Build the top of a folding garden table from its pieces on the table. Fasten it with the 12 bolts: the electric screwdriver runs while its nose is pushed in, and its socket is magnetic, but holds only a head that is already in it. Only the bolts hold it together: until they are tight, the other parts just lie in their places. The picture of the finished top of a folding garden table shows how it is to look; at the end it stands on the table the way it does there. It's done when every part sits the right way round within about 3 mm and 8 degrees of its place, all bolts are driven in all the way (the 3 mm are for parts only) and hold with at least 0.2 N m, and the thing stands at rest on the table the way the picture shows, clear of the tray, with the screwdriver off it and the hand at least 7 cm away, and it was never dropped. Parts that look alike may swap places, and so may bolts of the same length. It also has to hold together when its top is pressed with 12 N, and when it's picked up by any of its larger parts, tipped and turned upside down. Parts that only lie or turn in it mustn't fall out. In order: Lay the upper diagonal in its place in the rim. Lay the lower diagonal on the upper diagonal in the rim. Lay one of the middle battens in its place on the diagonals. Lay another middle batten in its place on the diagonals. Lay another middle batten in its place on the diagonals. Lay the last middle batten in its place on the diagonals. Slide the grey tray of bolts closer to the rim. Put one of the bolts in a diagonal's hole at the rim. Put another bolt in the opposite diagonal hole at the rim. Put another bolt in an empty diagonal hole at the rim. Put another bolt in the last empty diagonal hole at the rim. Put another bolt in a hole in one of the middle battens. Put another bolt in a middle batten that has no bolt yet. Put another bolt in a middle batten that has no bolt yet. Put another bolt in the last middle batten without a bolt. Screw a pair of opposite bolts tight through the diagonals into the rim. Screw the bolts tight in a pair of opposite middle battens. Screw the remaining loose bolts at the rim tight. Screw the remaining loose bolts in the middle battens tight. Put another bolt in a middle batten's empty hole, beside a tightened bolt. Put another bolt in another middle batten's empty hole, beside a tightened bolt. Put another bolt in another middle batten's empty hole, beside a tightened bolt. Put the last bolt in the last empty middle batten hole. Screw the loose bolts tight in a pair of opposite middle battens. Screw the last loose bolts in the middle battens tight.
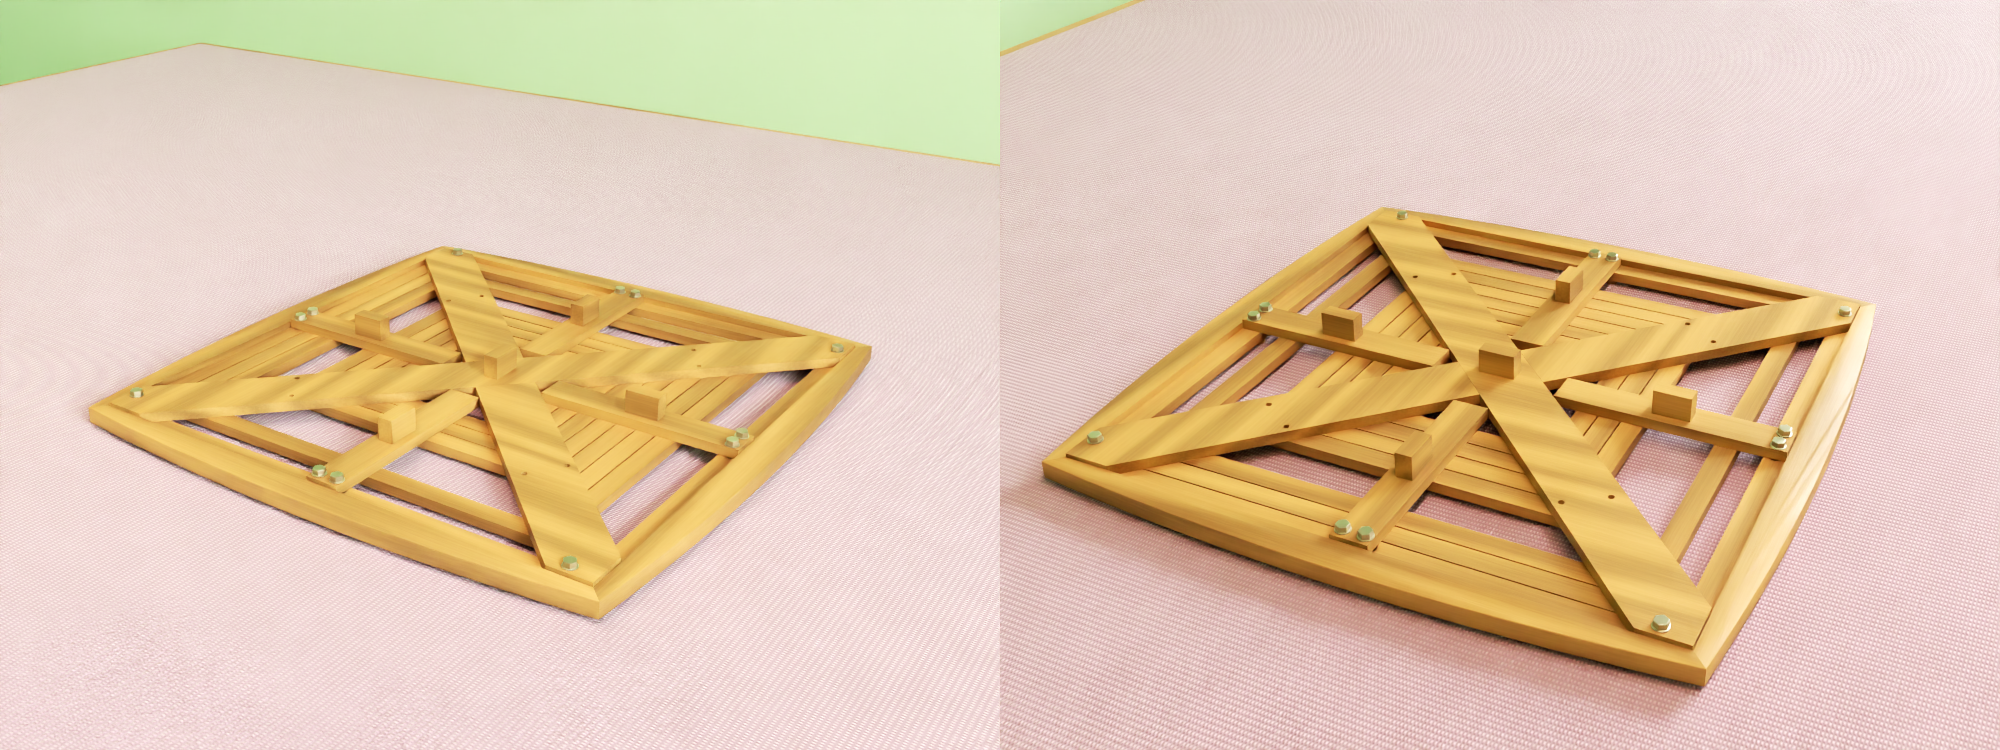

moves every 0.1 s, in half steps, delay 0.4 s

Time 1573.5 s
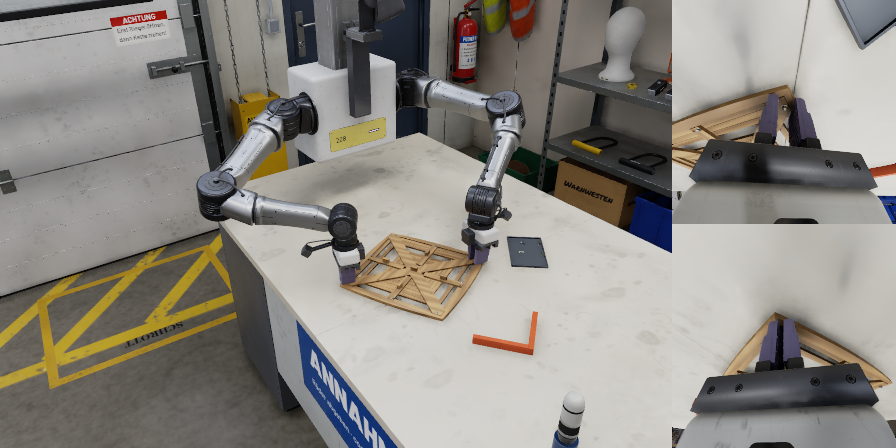C530 R497719550502600501478500597004e417658563 L586719567502600500540499408017e616640634

hold
hold
hold
hold
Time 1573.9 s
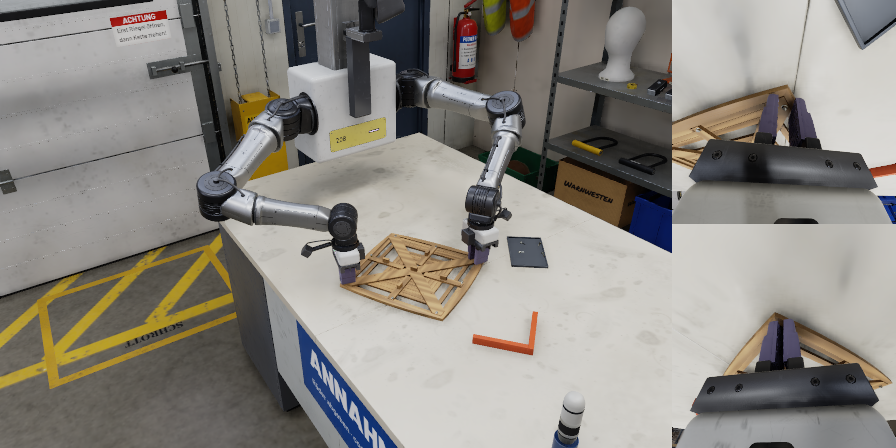C530 R497719550502600501478500597004e417658563 L586719567502600500540499408017e616640635

hold
hold
hold
hold
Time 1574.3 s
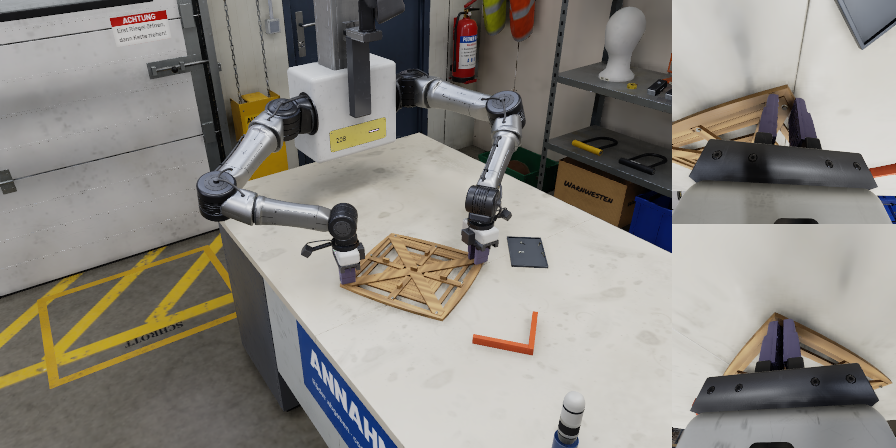C530 R497719550502600501478500597004e417658563 L586719567502600500540499408017e616640635

hold
hold
hold
hold
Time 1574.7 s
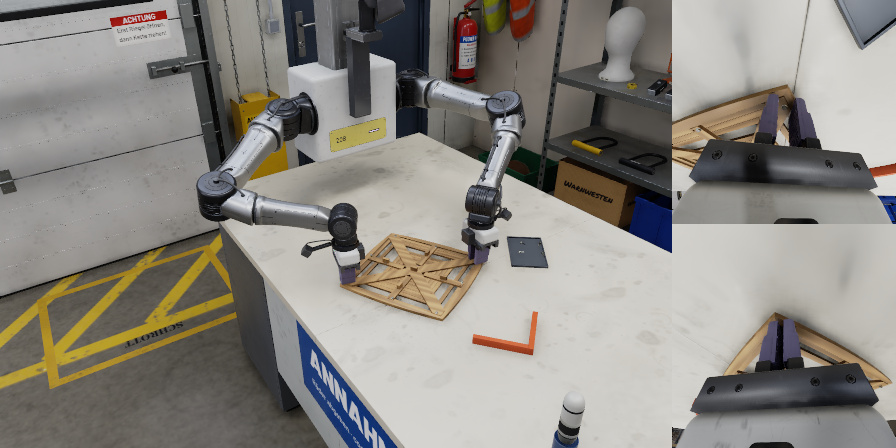C530 R497719550502600501478500597004e417658563 L586719567502600500540499408017e616640635

hold
hold
hold
hold
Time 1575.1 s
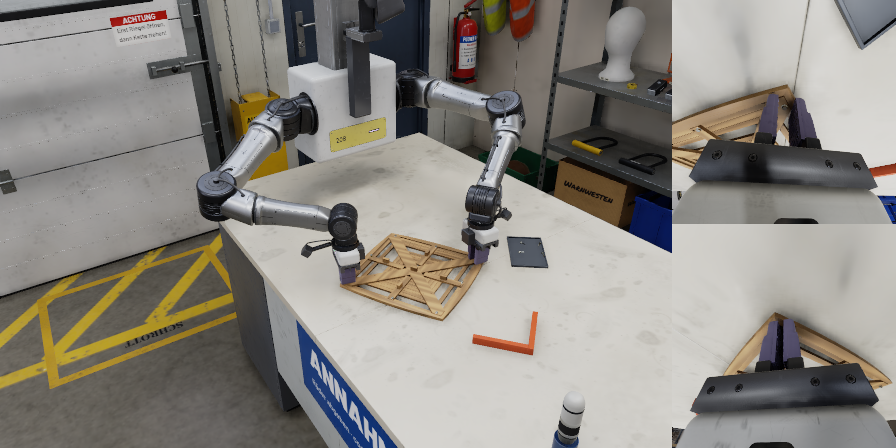C530 R497719550502600501478500597004e417658563 L586719567502600500540499408017e616640635

hold
hold
hold
hold
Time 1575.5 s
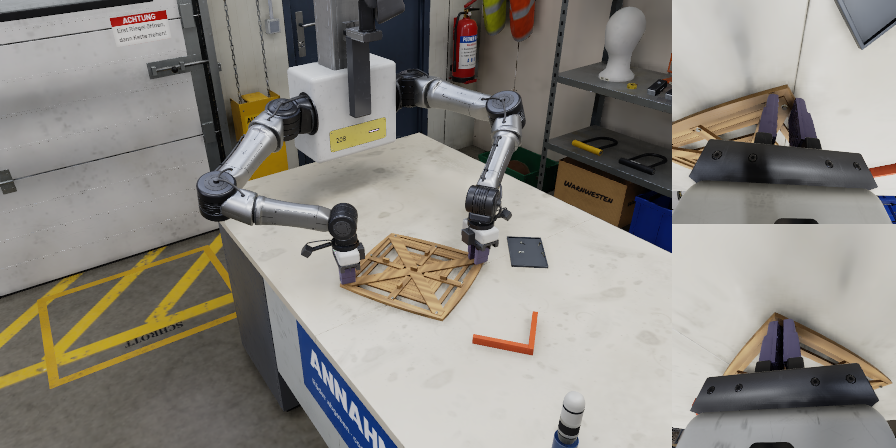C530 R497719550502600501478500597004e417658563 L586719567502600500540499408017e616640635

hold
hold
hold
hold
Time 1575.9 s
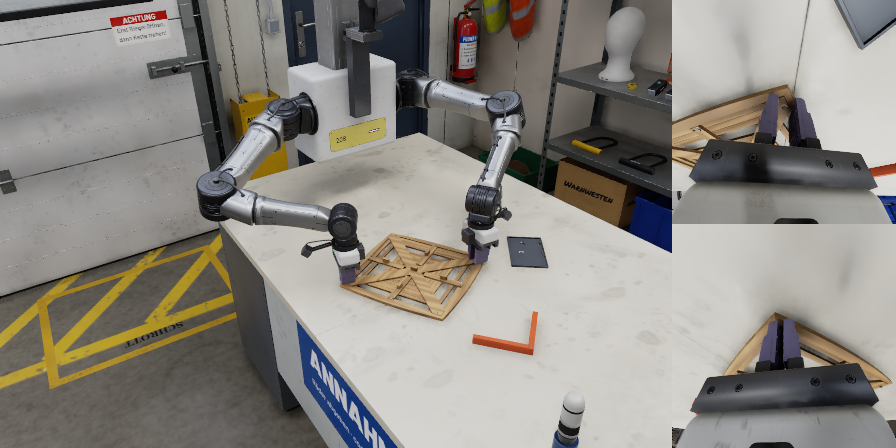C530 R497719550502600501478500597004e417658563 L586719567502600500540499408017e616640635

hold
hold
hold
hold
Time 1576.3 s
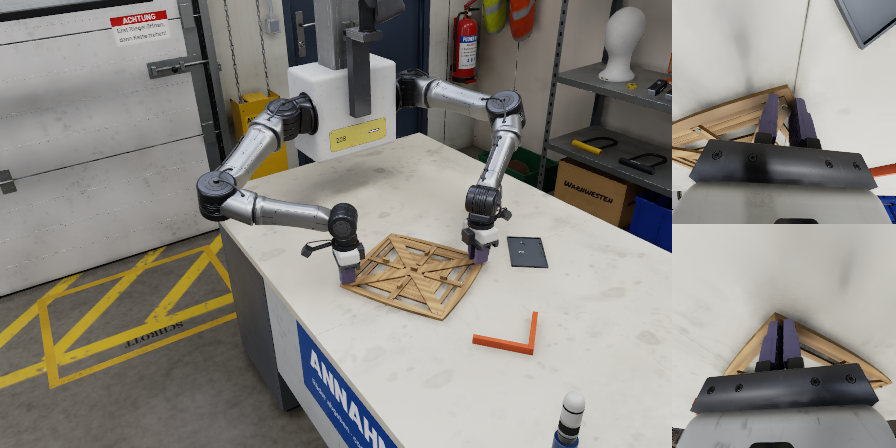C530 R497719550502600501478500597004e417658563 L586719567502600500540499408017e616640635

hold
hold
hold
hold
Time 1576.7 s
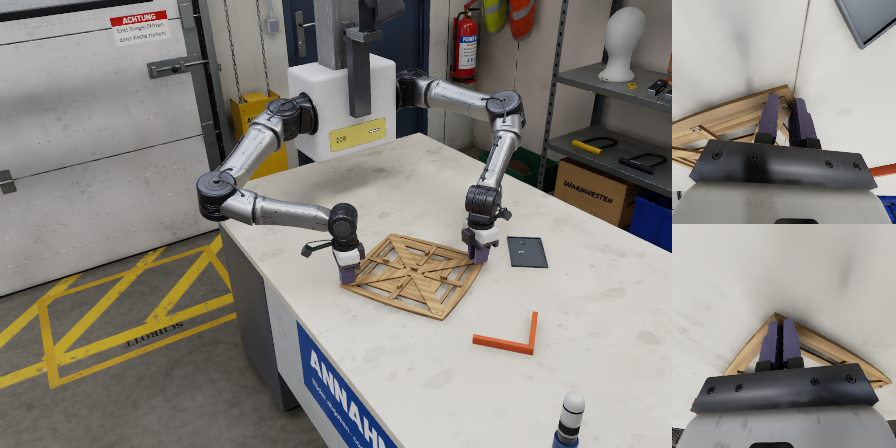C530 R497719550502600501478500597004e417658563 L586719567502600500540499408017e616640635

hold
hold
hold
hold
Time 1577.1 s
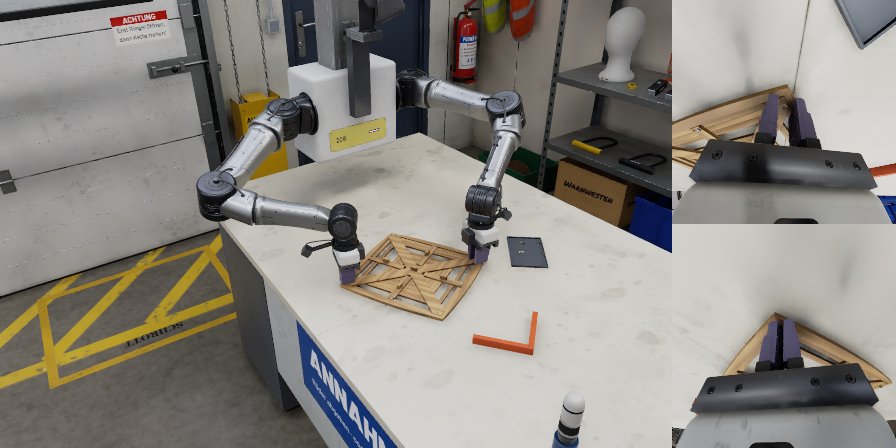C530 R497719550502600501478500597004e417658563 L586719567502600500540499408017e616640635

hold
hold
hold
hold
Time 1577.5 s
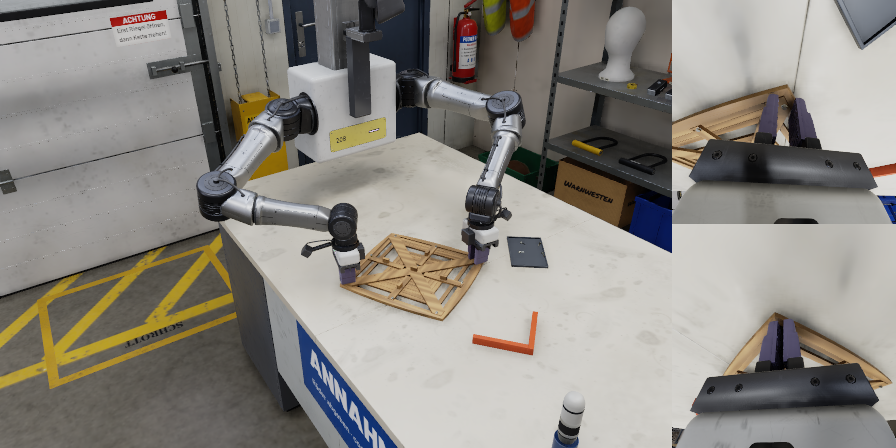C530 R497719550502600501478500597004e417658563 L586719567502600500540499408017e616640635

hold
hold
hold
hold
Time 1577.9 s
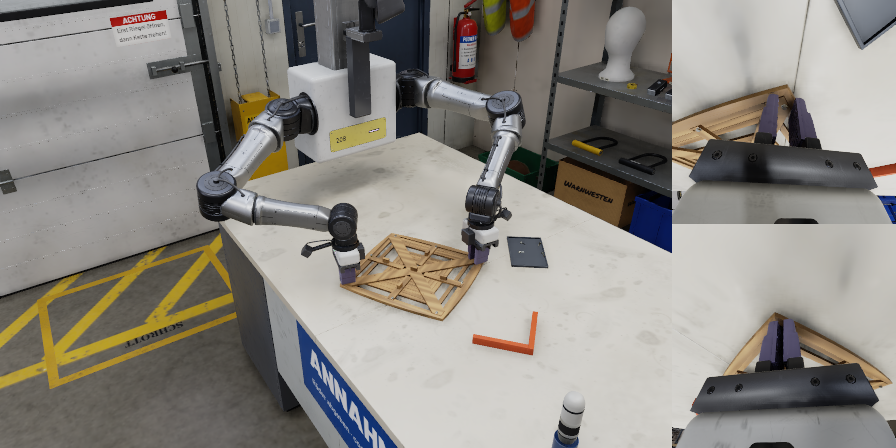C530 R497719550502600501478500597004e417658563 L586719567502600500540499408017e616640635

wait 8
R500532502500512502500
R500532502500536502500
R500532502500554502500e504510500
R500532502502560502500
R498532502500550500500
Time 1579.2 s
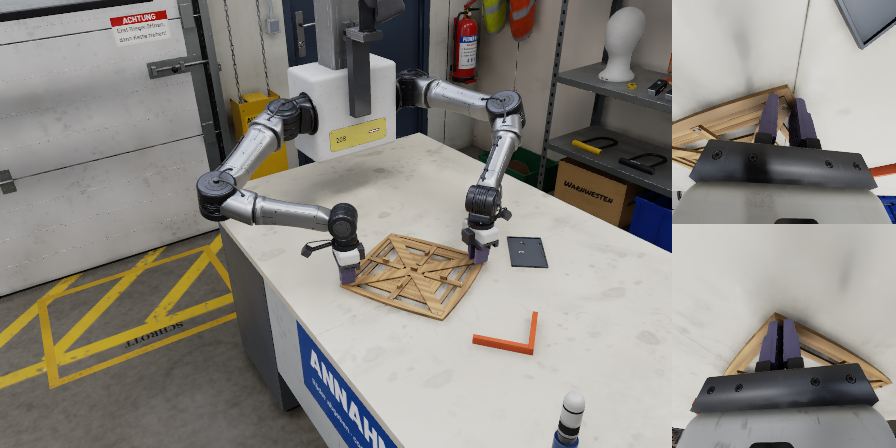C530 R497719550502600501481500598004e417658563 L586719567502600500540499408017e616640635

R498532502500528500500
hold
hold
hold
